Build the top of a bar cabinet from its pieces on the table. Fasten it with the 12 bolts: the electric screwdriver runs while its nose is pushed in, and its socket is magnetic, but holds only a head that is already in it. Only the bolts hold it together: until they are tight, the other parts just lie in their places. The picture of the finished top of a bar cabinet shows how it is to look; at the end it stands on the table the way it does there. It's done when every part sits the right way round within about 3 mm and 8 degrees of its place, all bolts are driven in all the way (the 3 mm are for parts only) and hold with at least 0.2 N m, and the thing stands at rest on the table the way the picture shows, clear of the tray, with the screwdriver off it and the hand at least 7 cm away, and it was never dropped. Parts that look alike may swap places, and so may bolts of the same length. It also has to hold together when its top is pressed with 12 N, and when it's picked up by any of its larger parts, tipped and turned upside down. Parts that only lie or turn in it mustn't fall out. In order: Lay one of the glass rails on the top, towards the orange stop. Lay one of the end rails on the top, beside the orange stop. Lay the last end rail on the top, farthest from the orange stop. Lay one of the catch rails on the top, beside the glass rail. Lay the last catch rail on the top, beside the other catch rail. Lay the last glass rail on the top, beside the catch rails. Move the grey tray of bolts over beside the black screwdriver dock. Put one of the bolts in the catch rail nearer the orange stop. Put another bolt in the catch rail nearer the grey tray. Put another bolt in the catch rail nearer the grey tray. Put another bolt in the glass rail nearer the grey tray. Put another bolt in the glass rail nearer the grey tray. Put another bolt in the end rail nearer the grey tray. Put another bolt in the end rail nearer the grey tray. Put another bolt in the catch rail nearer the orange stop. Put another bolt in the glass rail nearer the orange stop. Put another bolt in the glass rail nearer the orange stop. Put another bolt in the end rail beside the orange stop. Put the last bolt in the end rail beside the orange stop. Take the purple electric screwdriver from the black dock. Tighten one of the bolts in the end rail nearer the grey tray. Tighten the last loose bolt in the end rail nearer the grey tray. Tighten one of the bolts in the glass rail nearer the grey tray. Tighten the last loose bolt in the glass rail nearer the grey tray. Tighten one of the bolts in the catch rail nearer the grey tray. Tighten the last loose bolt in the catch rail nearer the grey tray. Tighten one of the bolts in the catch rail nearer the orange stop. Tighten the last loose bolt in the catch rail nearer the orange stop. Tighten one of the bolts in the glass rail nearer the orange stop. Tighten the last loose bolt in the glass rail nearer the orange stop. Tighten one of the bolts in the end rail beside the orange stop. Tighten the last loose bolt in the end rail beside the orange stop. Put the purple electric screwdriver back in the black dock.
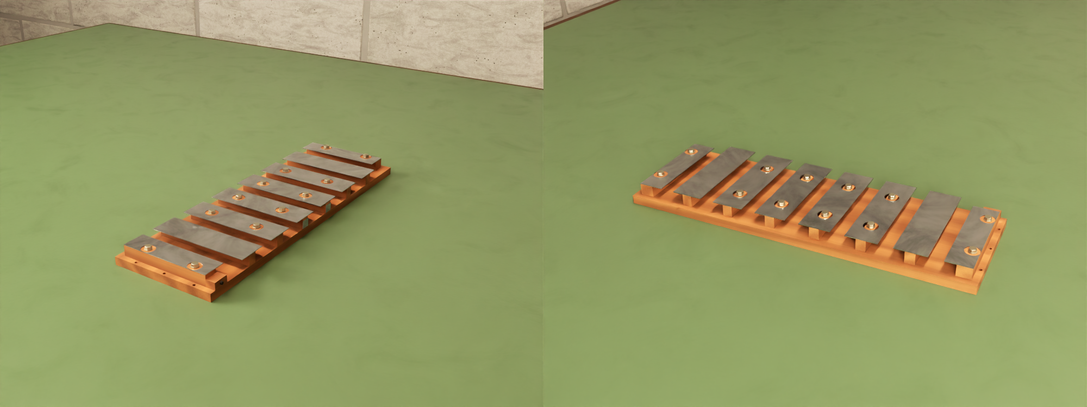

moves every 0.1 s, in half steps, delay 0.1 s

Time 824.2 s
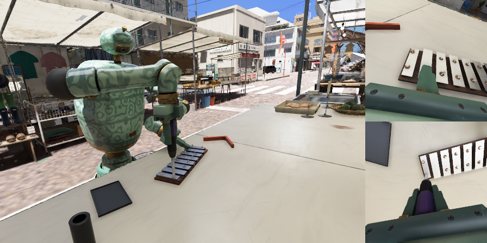C514 R485553400500600499544501590029e415500387 L500583460580547462457499410000e495549542

hold
hold
hold
hold
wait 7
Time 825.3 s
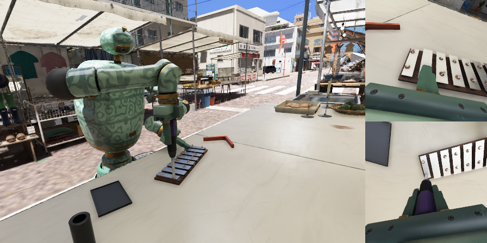C514 R485553400500600499544501590029e415500387 L500583460580547462457499410000e495549542

hold
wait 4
R500508500502498499500
R502504499
R502502499501496502500
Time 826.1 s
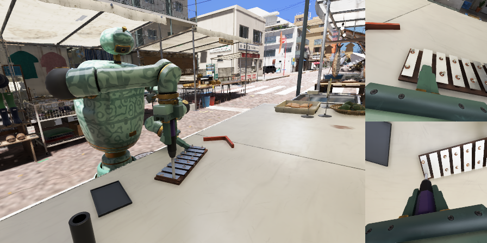C514 R485552400500600499543501590029e415500387 L500583460580547462457499410000e495549542

R502498499501494502500
R500492500
R503484501500498500500
R505474507500498500500
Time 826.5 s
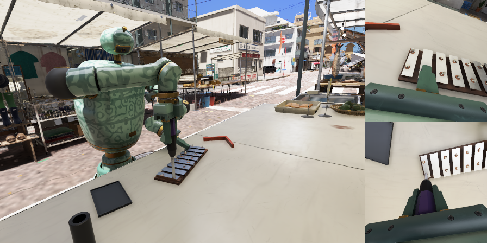C514 R485551400500600499541501591029e415500387 L500583460580547462457499410000e495549542

R510478513
R518488523501502502500
R527494535
R530498544500502500500
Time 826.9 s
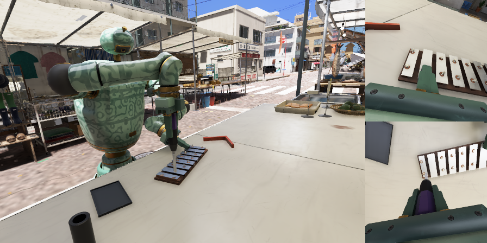C514 R488547404499600500541501591029e419497389 L500583460580547462457499410000e495549542

R529502547499504498500
R530502544
R528500538502502499500
R520500529
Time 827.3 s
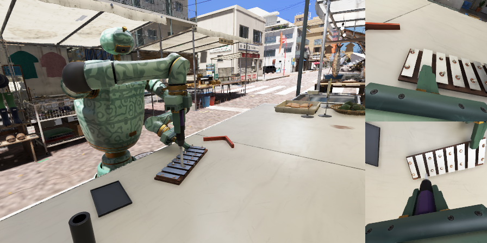C514 R494547413500600499543501590029e425496392 L500583460580547462457499410000e495549542

R513502516500502500500
hold
hold
hold
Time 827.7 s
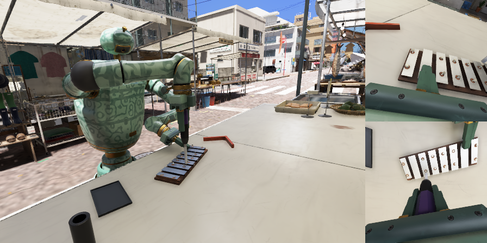C514 R497548417500600499544501590029e428496395 L500583460580547462457499410000e495549542

hold
hold
hold
hold
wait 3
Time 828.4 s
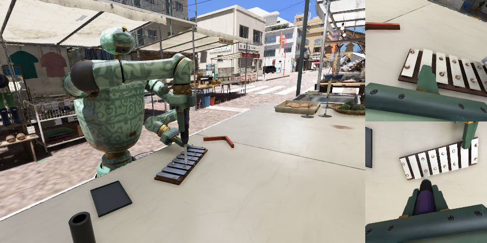C514 R497548417500600500544500590029e428496395 L500583460580547462457499410000e495549542

hold
hold
hold
hold
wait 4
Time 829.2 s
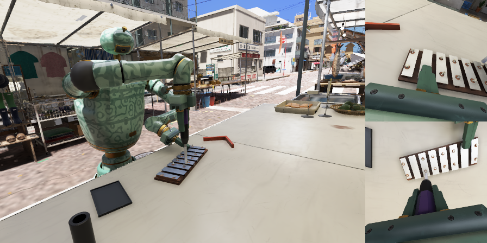C514 R497548417500600500544500590029e428496395 L500583460580547462457499410000e495549542

hold
hold
hold
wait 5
R498500501
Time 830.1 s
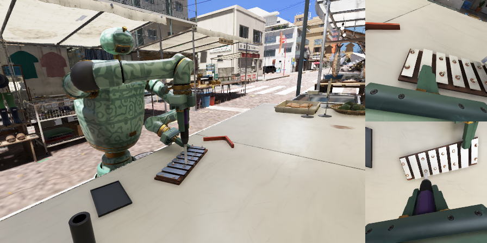C514 R497548417500600500544500590029e428496395 L500583460580547462457499410000e495549542

R495500504
R493502505
R493502503
R494502502
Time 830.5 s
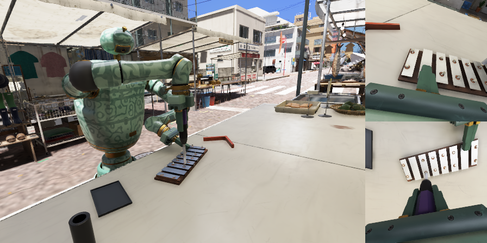C514 R495548418500600499544501590029e427496394 L500583460580547462457499410000e495549542

R497502503
hold
hold
hold
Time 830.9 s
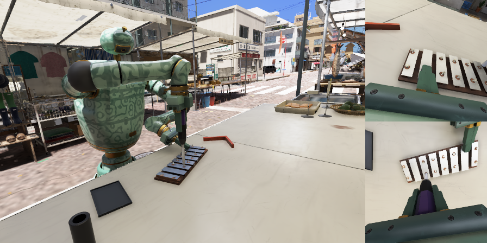C514 R494548418500600500544500590029e427496393 L500583460580547462457499410000e495549542

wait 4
R502504499
R502508499
R502510499
R502508499
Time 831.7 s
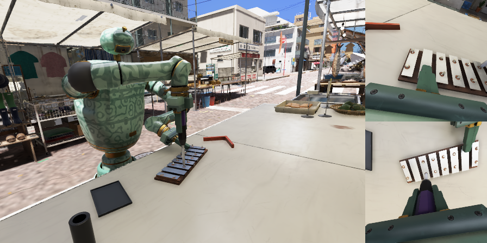C514 R494550418500600500544501590029e427497394 L500583460580547462457499410000e495549542

R502510499
R502508499
hold
R502508499
